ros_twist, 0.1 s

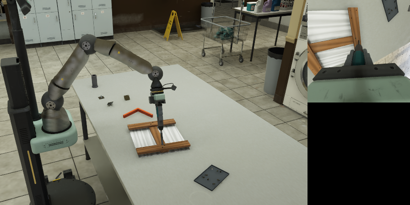R 518 -355 168, -6 -40 -92, -15 -90 40, 27. Base. Camera -35 -1540 919, 36 82 -45, 92 -40 0

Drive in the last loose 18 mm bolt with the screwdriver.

twist: {linear: {x: 0.020, y: -0.038, z: 0.082}, angular: {x: 0.40, y: -0.08, z: 0.00}}
gripper: {position: 0.001}
cmd_vel: {linear: {x: 0.000, y: 0.000}, angular: {z: 0.00}}
